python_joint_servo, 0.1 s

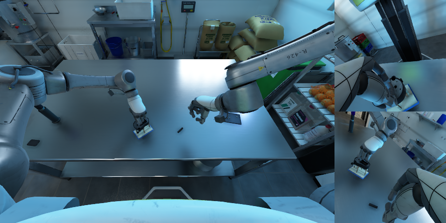R joints 108 65 -118 135 -138 31 -95, 449 -128 202, -4 10 -99, 79 61 3, 0, tips 18 39 122, 19 62 124, 6 47 80, -11 43 72. L joints 71 49 -94 81 -53 75 71, 503 160 90, -8 7 -99, 79 61 -2, 0, tips 19 -47 122, 20 -55 124, 7 -48 69, -11 -46 62. Torso joints 731. Base. Head 0 52. Camera 131 0 663, 61 0 -79, 0 -100 0
right.servo_j([1.891, 1.143, -2.068, 2.348, -2.404, 0.538, -1.663])
right.gripper.move(0.000)
right.move_thumb(0.018, 0.039, 0.122)
right.move_index(0.019, 0.062, 0.124)
right.move_middle(0.006, 0.047, 0.080)
right.move_ring(-0.011, 0.043, 0.072)
left.servo_j([1.241, 0.855, -1.641, 1.407, -0.925, 1.315, 1.238])
left.gripper.move(0.000)
left.move_thumb(0.019, -0.047, 0.122)
left.move_index(0.020, -0.055, 0.124)
left.move_middle(0.007, -0.048, 0.069)
left.move_ring(-0.011, -0.046, 0.062)
torso.move(0.731)
base.move(0.000, 0.000, 0.000)
head.move(0.000, 0.908)

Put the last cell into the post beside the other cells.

right.move_thumb(0.018, 0.040, 0.122)
left.servo_j([1.254, 0.855, -1.636, 1.411, -0.919, 1.324, 1.250])
left.move_thumb(0.020, -0.052, 0.120)
left.move_index(0.021, -0.049, 0.120)
